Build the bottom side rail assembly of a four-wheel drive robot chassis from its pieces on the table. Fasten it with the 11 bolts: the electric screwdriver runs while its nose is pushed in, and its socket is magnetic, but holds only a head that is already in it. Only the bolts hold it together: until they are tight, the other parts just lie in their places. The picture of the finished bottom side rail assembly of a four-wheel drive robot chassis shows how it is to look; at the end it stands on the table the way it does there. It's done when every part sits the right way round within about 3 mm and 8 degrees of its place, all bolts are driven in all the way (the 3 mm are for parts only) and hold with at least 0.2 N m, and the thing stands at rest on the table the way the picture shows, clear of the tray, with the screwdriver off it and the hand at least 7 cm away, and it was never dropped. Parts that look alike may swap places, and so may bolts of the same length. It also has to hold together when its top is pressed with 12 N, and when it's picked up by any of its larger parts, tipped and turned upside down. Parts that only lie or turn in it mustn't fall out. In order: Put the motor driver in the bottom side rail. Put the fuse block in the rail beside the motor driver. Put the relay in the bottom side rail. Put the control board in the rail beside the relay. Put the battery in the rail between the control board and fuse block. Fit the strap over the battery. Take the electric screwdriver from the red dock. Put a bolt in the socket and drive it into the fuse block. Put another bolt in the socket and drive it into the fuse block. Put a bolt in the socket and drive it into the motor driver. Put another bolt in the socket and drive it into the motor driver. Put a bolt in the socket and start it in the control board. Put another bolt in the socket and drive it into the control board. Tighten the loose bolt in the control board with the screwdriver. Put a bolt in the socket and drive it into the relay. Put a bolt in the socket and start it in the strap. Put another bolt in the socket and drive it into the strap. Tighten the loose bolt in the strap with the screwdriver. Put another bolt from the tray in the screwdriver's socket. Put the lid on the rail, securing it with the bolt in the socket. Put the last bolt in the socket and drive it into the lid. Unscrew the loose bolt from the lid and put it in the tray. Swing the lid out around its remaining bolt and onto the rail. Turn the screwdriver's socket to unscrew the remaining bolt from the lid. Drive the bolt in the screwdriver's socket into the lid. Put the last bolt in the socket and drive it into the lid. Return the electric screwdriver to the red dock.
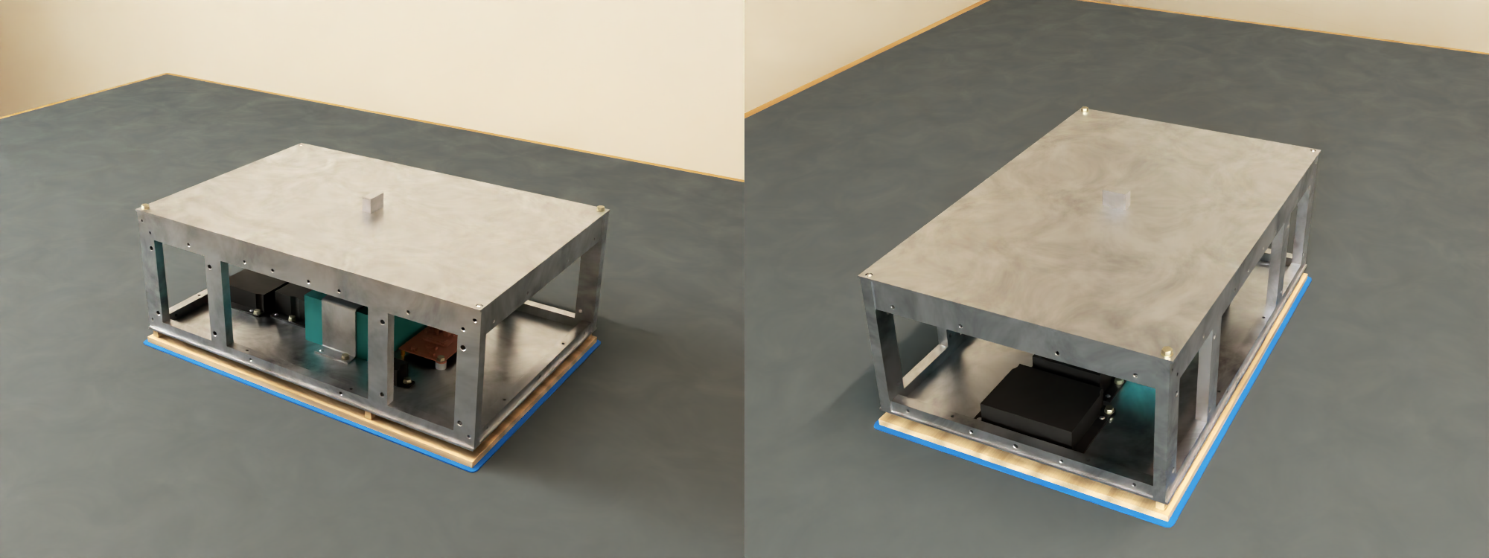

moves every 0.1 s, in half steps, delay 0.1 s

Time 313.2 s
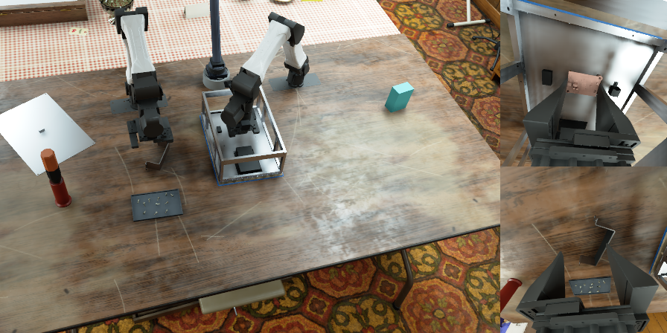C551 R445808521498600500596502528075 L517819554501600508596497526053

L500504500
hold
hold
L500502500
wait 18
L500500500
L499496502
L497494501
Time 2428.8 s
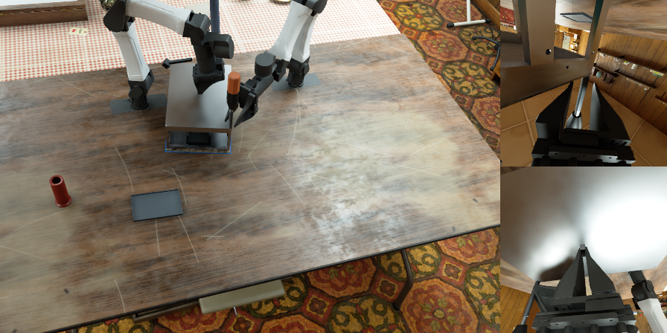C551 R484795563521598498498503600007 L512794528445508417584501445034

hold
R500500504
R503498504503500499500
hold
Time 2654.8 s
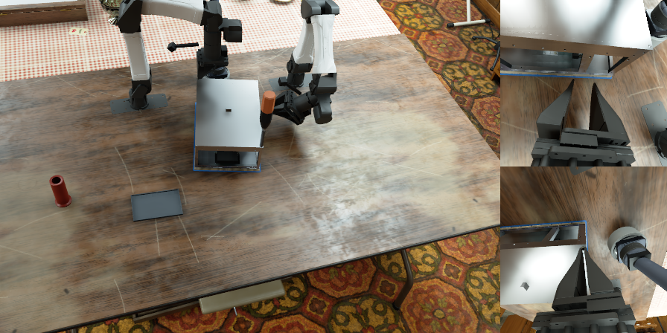C551 R483795581503600498473503596005 L543809566429570510511498599033

R498500499499380502500
R498500499497380501500
R499500497497382501500
R499500497497382501500
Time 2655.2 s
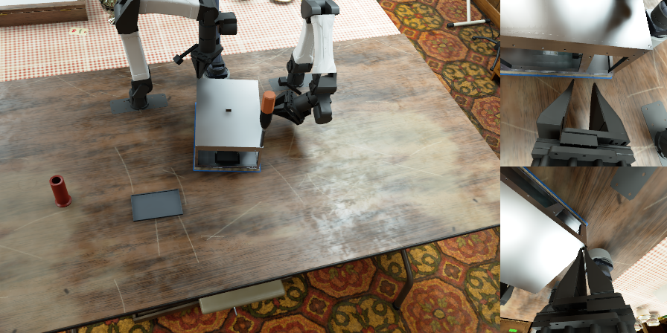C551 R483795582503600500413503549005 L543809566429570510511498599033

R499498497497396501500
R500498496496414500500
R500498496496446500500
R501498494496474498514
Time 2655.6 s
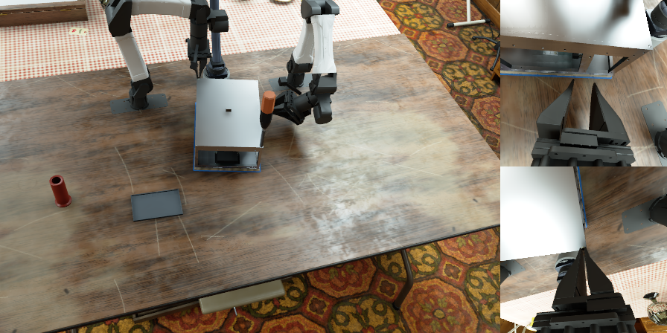C551 R482795583502600502401502487005 L543809566429570510511498599033

R501498494496492498509
hold
hold
hold
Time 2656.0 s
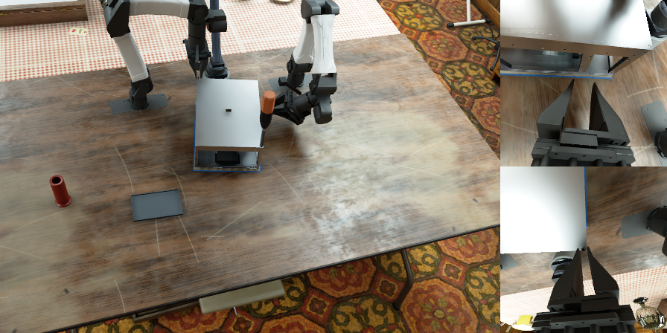C551 R482795582502600501402502481014 L543809566429570510511498599033

R502500496497514501500
R500500496497534501500
R499500497500564500500
R498500499500592500500
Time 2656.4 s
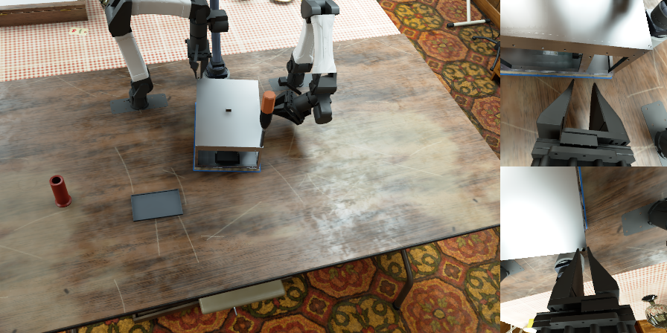C551 R482795582502600500400502495014 L543809566429570510511498599033

R500500500500610500500
R500500500500616500500
R501500498501620498500
R501500498499620497500
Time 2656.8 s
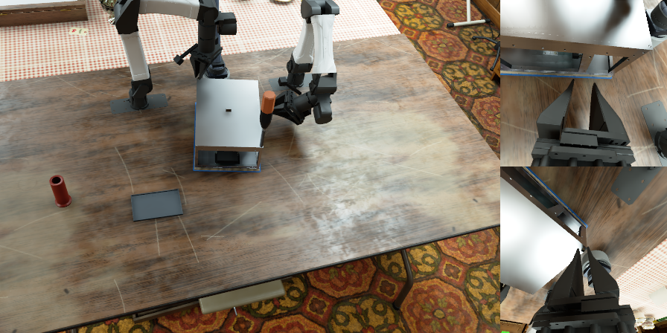C551 R482795582502600499415502553014 L543809566429570510511498599033

R500500500500620500500
R498502499500618500500
R500502500500618500500
R500500500500620500500
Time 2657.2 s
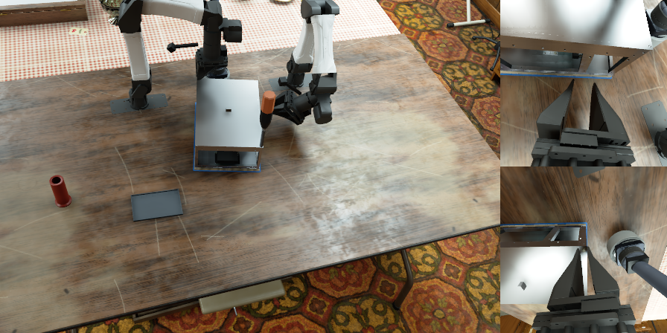C551 R482795581502600498488503599014 L543809566429570510511498599033

R498500499500620500500
R498500499501618498500
R498500499501618498500
R497500501500618500500
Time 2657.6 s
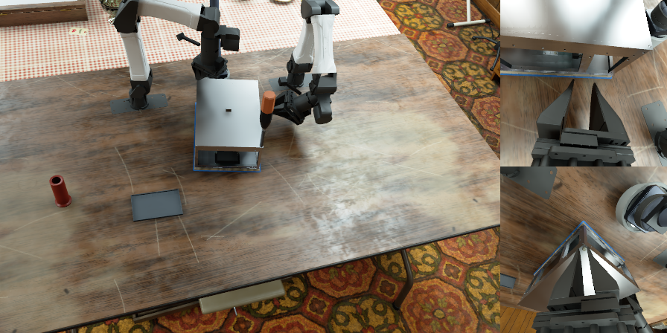C551 R481795580501600498562502579014 L543809566429570510511498599033

R497502501500606500500
R498502499500584500500
R498500499500554500500
R498500499500526500500
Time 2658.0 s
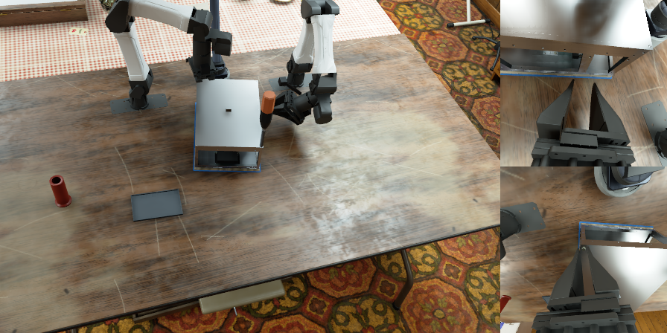C551 R481795581500600498596500526014 L543809566429570510511498599033

hold
hold
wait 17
R500500500499500502497
hold
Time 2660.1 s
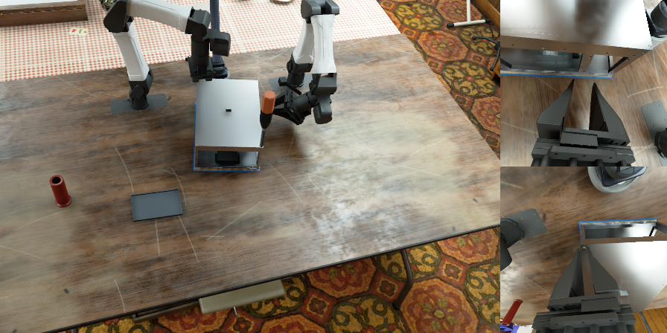C551 R481795581500600498598500520014 L543809566429570510511498599033

R500500500500502500497
hold
R498500499500500500497
hold
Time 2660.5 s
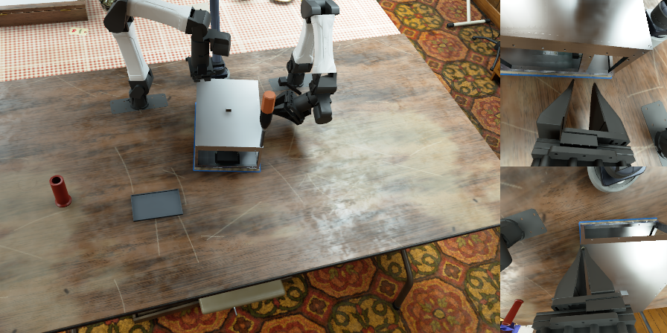C551 R481795581500600498598500519005 L543809566429570510511498599033

hold
hold
hold
R497500501500500500507
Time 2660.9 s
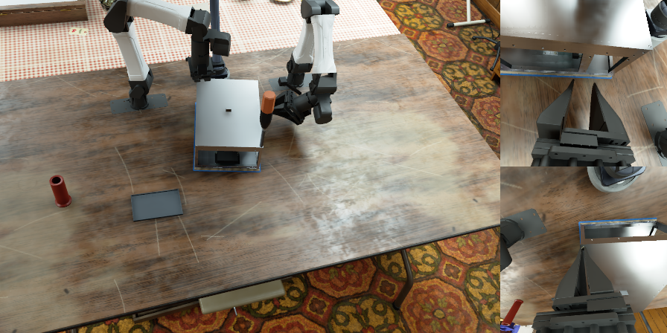C551 R481795581500600498598500519004 L543809566429570510511498599033

hold
hold
R498500499499494502500
R498500499499476502500
